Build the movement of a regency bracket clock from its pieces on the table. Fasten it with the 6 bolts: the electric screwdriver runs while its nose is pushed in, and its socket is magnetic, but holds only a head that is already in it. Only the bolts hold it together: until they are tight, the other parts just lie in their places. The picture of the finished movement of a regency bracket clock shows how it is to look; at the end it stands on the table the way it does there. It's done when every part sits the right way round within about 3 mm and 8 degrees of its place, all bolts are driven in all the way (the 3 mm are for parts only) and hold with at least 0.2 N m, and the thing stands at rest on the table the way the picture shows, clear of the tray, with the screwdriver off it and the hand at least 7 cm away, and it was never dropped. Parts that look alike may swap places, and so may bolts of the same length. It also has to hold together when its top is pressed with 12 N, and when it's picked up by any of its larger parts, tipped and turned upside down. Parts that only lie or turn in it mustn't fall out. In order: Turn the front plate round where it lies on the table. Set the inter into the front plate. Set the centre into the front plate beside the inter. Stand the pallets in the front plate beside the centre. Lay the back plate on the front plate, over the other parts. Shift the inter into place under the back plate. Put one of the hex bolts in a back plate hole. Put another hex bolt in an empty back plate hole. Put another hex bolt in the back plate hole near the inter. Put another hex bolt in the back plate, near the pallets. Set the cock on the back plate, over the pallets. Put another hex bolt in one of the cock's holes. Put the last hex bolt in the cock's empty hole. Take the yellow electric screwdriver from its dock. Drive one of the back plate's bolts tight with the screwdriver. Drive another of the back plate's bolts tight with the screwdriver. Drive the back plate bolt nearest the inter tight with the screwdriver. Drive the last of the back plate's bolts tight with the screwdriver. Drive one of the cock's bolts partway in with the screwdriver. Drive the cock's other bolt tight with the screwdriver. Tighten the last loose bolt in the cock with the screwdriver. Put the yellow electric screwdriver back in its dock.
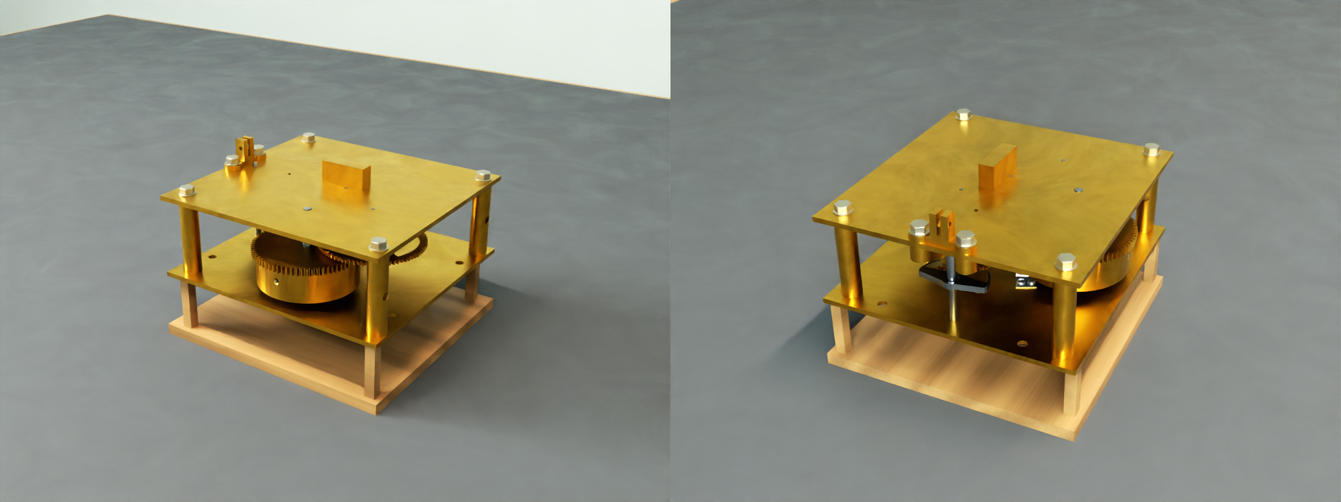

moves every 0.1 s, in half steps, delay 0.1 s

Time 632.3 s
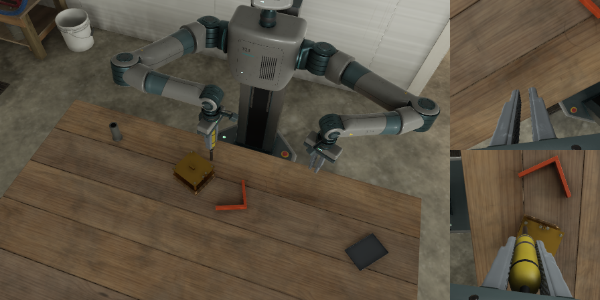C555 R494804466499600501452500412031e418739502 L595815446499600500423500564014e678751465

R500544500
R500546498
R500542498
R500530500
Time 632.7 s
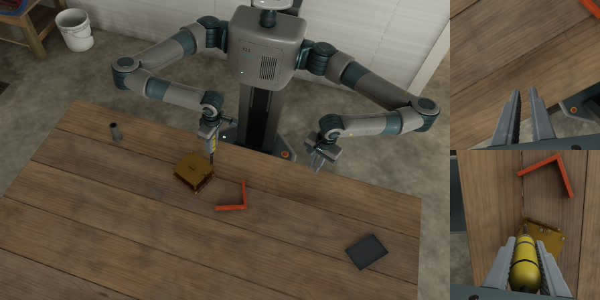C555 R494811465499600501452500412031e418743501 L595815446499600500423499564014e678751465

R500518502
R498510502
R498506502
R498506502
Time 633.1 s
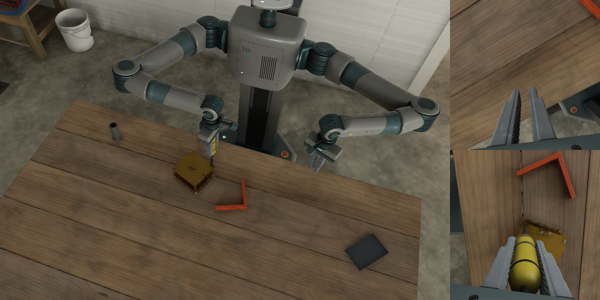C555 R494815465499600501452500412031e418746501 L595815446499600500423499564014e678751465

R498506502
R498506502
R500506502
R498508502
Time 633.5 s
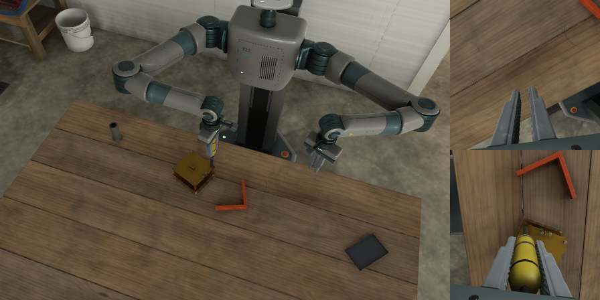C555 R494816465499600501452500412031e418747501 L595815446499600500423500564014e678751465

R498510502
R496510503
R496510503
R496510503
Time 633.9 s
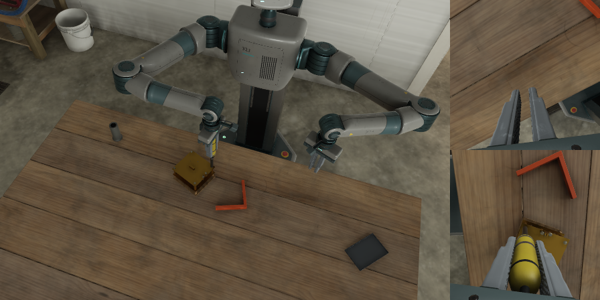C555 R494817465499600501452500412031e418748501 L595815446499600500423500564014e678751465

hold
R498506500
R500506500
hold
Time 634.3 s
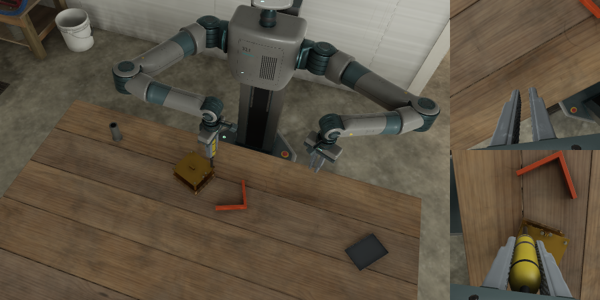C555 R494817465500600501452501412031e418748501 L595815446499600500423500564014e678751465

R500508502
R499508504
hold
hold
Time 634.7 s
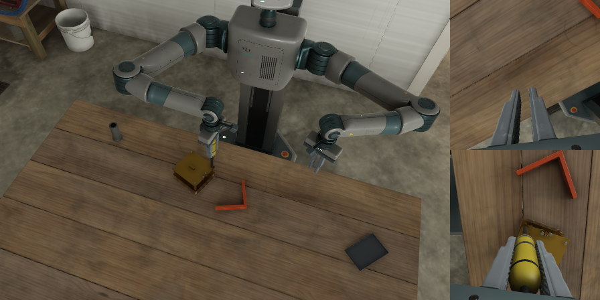C555 R494817465499600501452500412031e419748500 L595815446499600500423500564014e678751465

hold
R498508502
hold
hold
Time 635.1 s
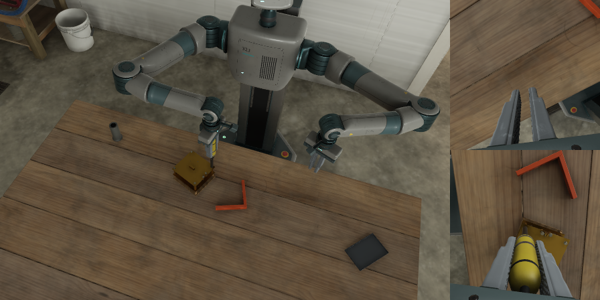C555 R494817465499600501452500412031e418748501 L595815446499600500423500564014e678751465

R498510502
hold
hold
hold
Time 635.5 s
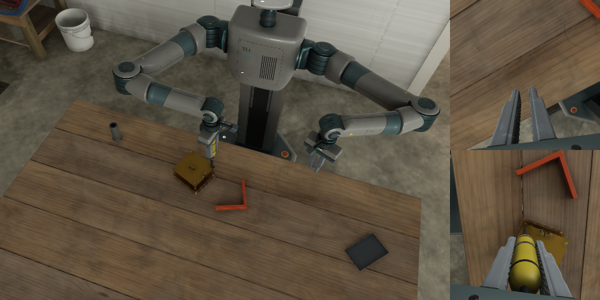C555 R494818465499600501452500412031e418749501 L595815446499600500423500564014e678751465

hold
R496508503
R496510501e498502502
hold
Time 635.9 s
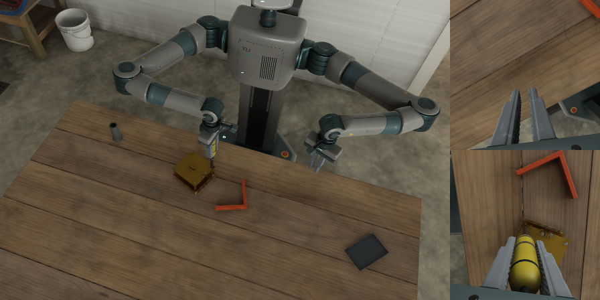C555 R494818465499600501452500412031e418749501 L595815446499600500423500564014e678751465

R498508502
hold
R498508502
hold
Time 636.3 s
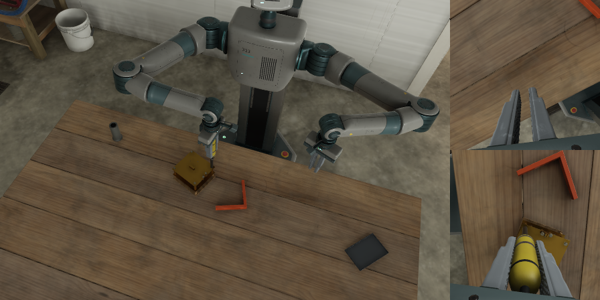C555 R494818465500600501452500412031e418748501 L595815446499600500423500564014e678752465

hold
hold
hold
hold
